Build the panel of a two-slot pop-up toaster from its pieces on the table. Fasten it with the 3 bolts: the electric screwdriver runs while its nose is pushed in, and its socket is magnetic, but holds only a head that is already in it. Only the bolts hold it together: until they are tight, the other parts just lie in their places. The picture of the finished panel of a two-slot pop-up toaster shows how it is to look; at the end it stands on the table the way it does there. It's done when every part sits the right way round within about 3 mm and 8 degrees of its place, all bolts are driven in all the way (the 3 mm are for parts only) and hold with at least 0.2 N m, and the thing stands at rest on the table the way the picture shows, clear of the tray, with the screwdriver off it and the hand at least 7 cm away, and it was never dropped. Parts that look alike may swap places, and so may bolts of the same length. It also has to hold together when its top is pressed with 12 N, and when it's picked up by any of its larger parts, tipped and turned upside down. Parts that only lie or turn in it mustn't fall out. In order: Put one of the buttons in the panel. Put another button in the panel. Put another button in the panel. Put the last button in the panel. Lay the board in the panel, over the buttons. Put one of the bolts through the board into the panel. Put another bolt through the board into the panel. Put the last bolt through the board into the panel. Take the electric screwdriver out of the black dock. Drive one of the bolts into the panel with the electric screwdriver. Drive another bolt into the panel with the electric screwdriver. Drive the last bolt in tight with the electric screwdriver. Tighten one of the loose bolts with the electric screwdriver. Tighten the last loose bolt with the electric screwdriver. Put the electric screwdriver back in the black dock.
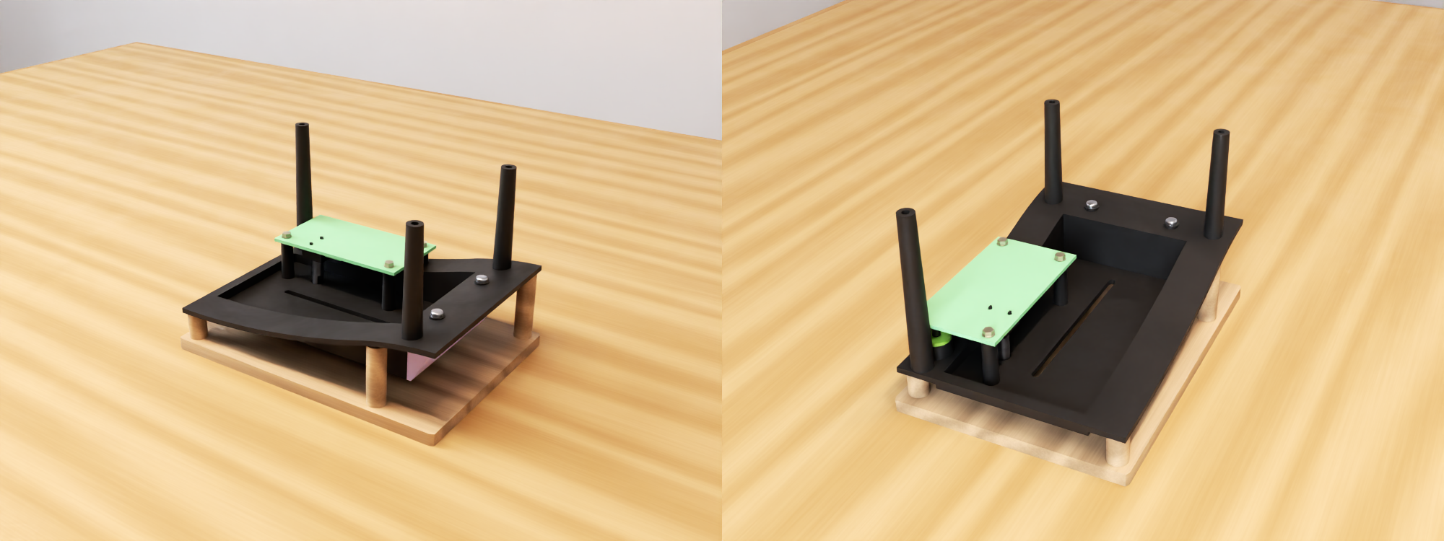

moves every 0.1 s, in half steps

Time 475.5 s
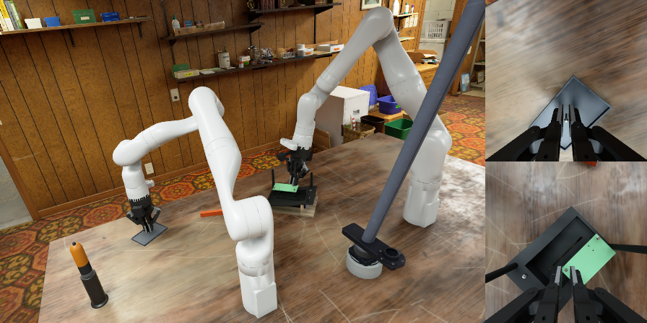C526 R532654506476597490458499591012e600515504 L388673477500600501600500507008e461561482

hold
hold
hold
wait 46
R500498500 L502502499
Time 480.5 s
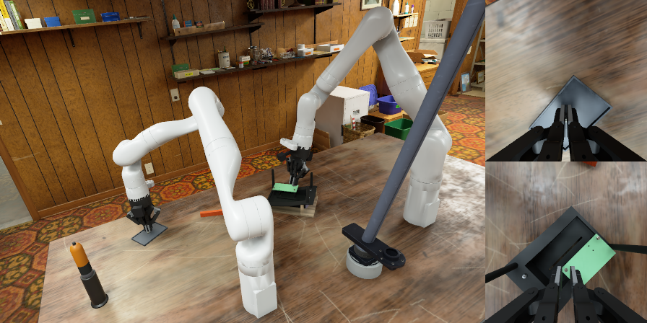C526 R532654506476597490458499591012e600515504 L388673477500600501600500507001e460561482

R498492501496498501500 L502498499
R494482500489496503500 L502488499
R483464499475492508500 L504468501499508498500e509484495
R468446497464488513500 L510452499501518498500
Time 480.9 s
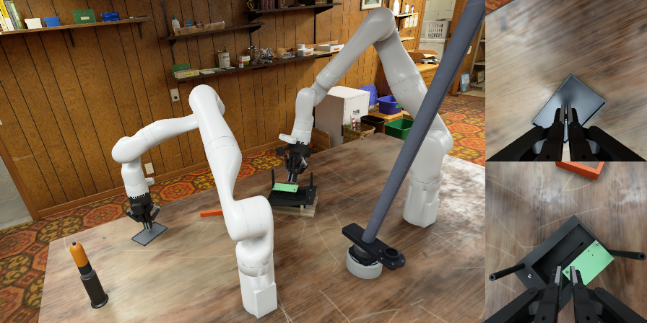C526 R529648506473594478454508589012e604516510 L389669477500600501600500503001e461560482

R452434500455486518500 L522446497501536496500
R438434496448484520500 L532448495500550494500
R428440497446482521500 L545452497500560492500e512436463
R423446494446482523500 L551458495501562489500
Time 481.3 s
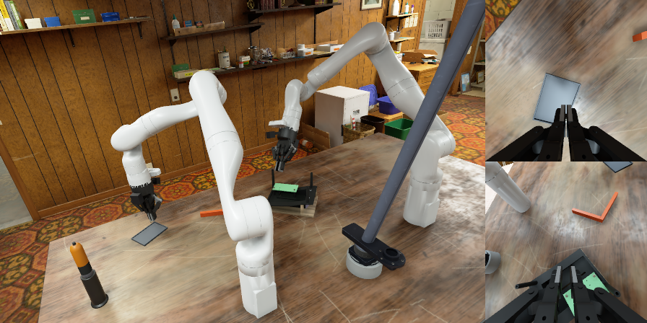C526 R516634505466576444442529576012e609529531 L397658476505600501594495466001e464548476

R417452489444484523500 L555462496503564491500e507426446
R414456486444484523500 L559466495503566491500e507428441
R414462478444484523500 L561466494505566490500
R413466468443484526500 L565468495505566490500
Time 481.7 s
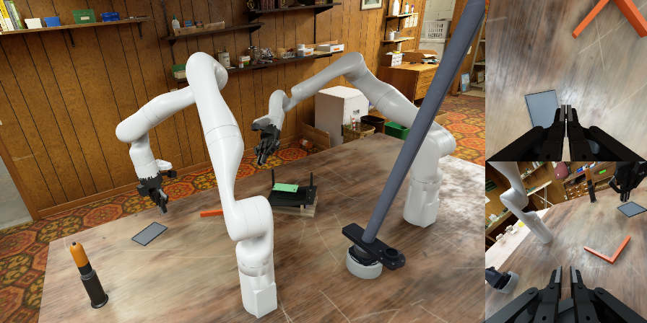C526 R499624501464543417428543554012e600555549 L410651475513599500567491426001e467534465

R420478457445486525500 L565472495507566489500
R432490449449488524500 L566474497509566489500
R455498455462492518500 L566474497509566489500
R476502470476496509500 L566472497511566488500
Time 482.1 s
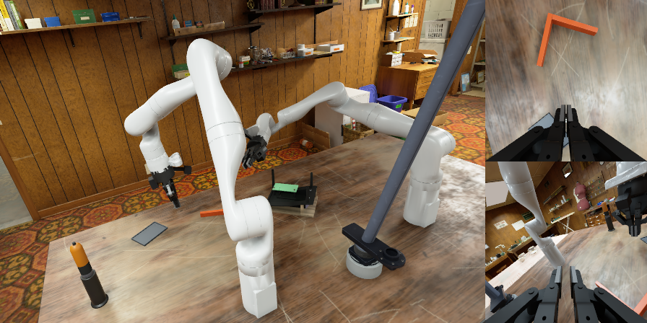C526 R487622493467510406418546534012e586583554 L424645474519598498523494403001e471524455

R490498488 L566474497511566488500
R496504493496500501500 L566476497513564488500
L568478498515564489500e516472462
L568478498515564489500
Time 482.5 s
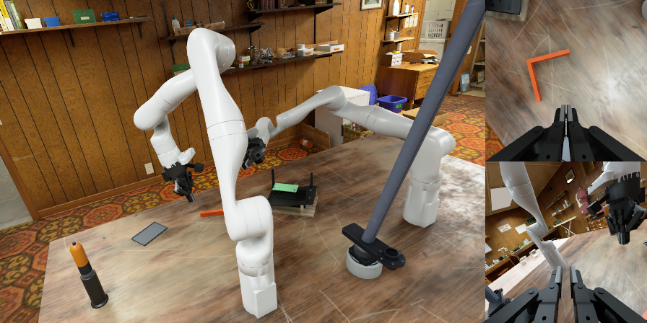C526 R486622492467507406417546533012e584587554 L439640473526596497475504403001e474517446

L569478500517564488500
L570476502517564488500
L569476500519564488500
L570478502519564488500
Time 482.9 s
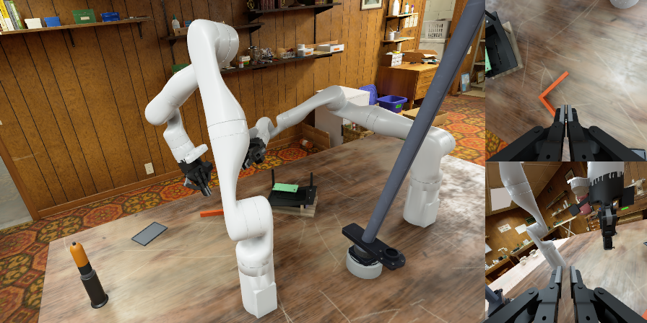C526 R486622492467507406417546533012e585587554 L453635473532595496434520427001e476512438

L566480503519562488500
L567478507521562487500
L567476509523562487500
L567478509525562486500
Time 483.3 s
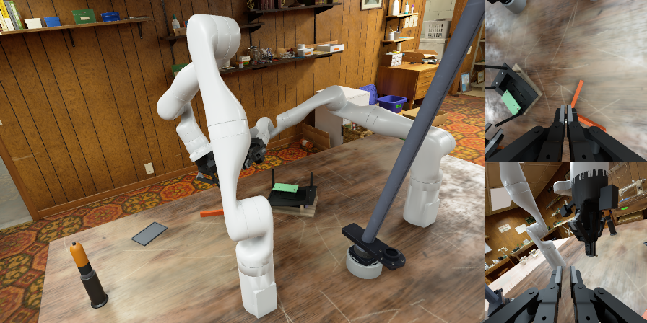C526 R486622492467507406417546533012e584587554 L468630474538592495412535468001e477509432

L564476512525560486500
L562476519525560486500
L556476527528558488500
L549478531526554488500e502502506
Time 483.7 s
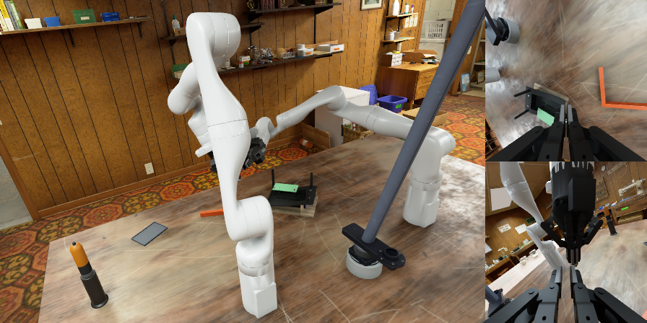C526 R486622492467507406417546533012e584587554 L480626478544590494412544516001e478508428

L533482526520540490500
L520492517510524493500
L506498507505510496500
hold
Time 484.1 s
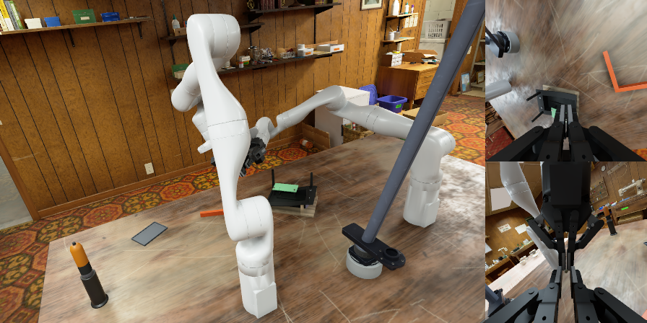C526 R486622492467507406418546533012e585587554 L483624481546588493417546533001e478509430

L500500500
hold
hold
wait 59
R499500498
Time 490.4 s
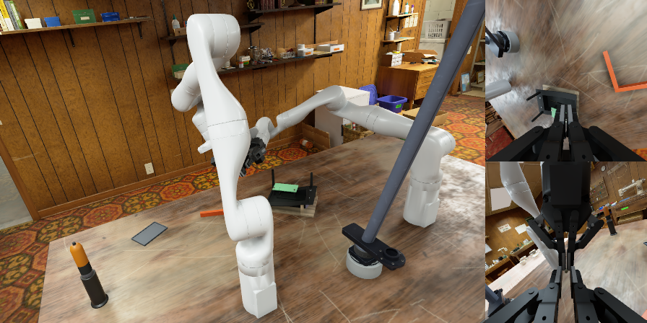C526 R486622492467507406418546533012e585587554 L483624481546588494417546533001e478509430

R498502494
R498504486498502501500
R498506480
R499506482499502502500
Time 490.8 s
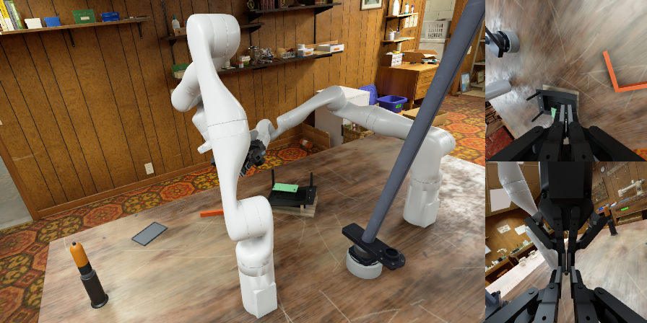C526 R486623489466506406418546533012e585587555 L483624481546588494417546533001e478509430

R498504486499502502500
R497504490
hold
hold
R499500498
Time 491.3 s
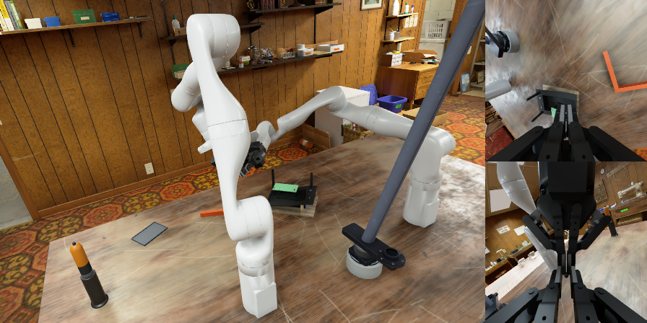C526 R485624487465505406417545534012e585588555 L483624481546588494417546533001e478509430

hold
hold
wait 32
R500500500500500500488
hold
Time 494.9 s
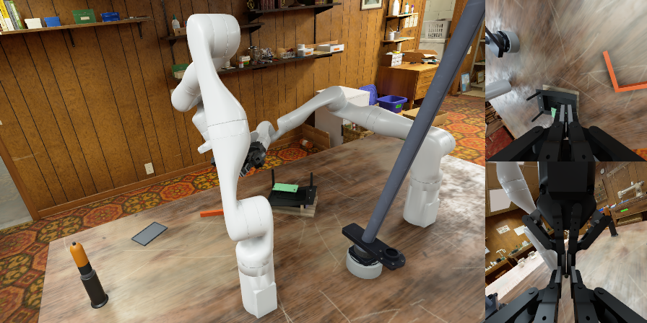C526 R485624487465506406418545534007e585588555 L484624481546588494417546533001e478509430

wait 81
L500500500500500500514
L500500500500500500503
R501500502
R501498504 L497498497
R503496511502500499500 L491494490
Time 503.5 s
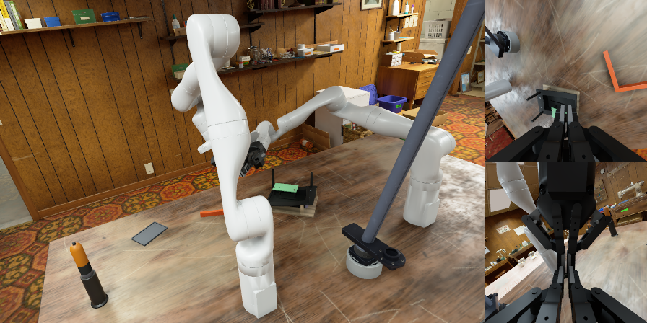C526 R485623487465506406417545534006e585588555 L484624481547588494418546533001e478509430

R512492532507502496500 L473480479501502502500
R522490552517504493500 L457466469503506503500
R541494561531508486500 L440456462506510507500
R558500562542510479500 L426456455507512508500
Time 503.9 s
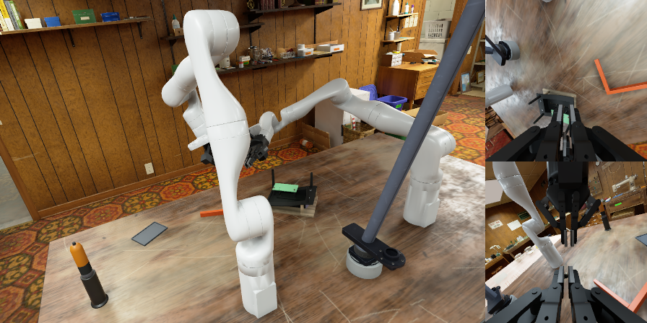C526 R490622496463519409421545541006e591577555 L475618475544590494418543537008e477506423

R574510559549514477500 L419458451507514510500
R584520550551514476500 L415466446507516510500
R590528542553514476500 L414470442507516510500
R593534537553514476500 L413474441507516510540
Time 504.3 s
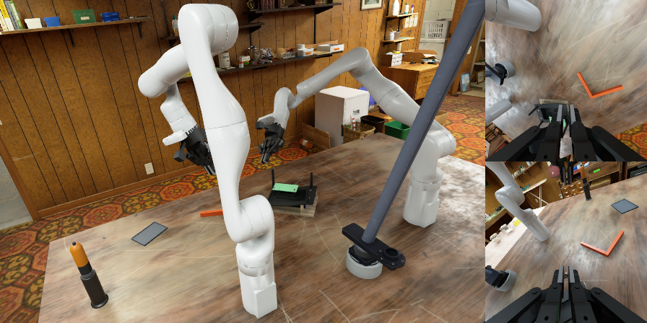C526 R507627507461555427434539565006e607547547 L457610464537593495419534548008e476504415

R592540527553514476500 L417476439505516509540
R589548525553516476500 L417480439505516509540
R584556521552516478500 L414482438505516511526
R577562519552516478500 L414484436505516511500
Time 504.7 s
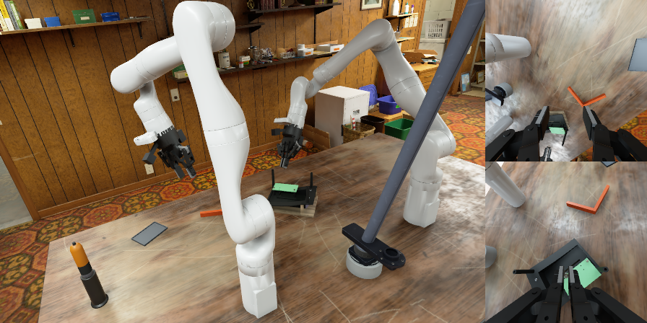C526 R526637512466584457448521583006e614524528 L439605451529596497423526559050e475503410

R561570515549516481500 L416486436503516511500
R541572511543514483500 L414486436503516511500
R523564506530508489500 L416486436503518510500
R507550504517504495500 L414488436503516510500
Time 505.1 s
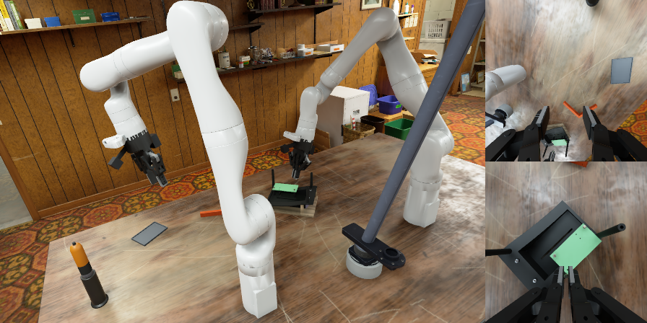C526 R535652515474595486457502590006e608517513 L421602437522598497430518569051e472503408

R501532502 L416492436503516511500e478504504
R499518498 L416496436503516511500
L415498434503516511500
L415496434503516511500
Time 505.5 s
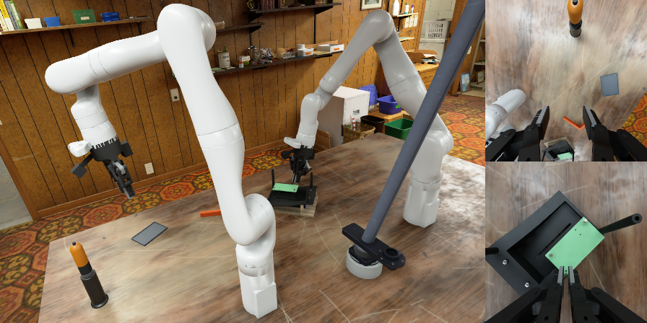C526 R536657515474596489458499591006e604518513 L403601424514599498438511577051e466505408

L415498434503516511500
L416502436503516511500
L418510435502516512500
L423520438501516510500
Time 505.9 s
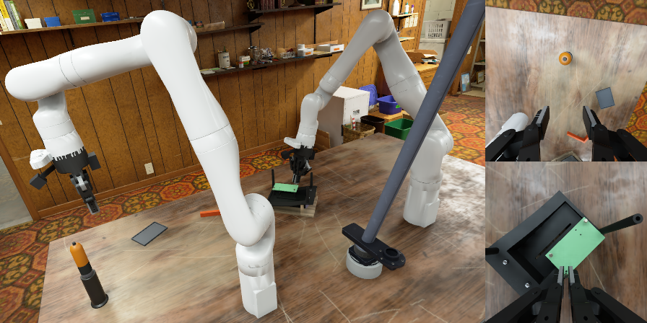C526 R536657515474596489458499591006e604518513 L385601410506600499447504585051e457507407

L431536446501516510500
L442546455501514510500
L465548473
L484544488499504504500
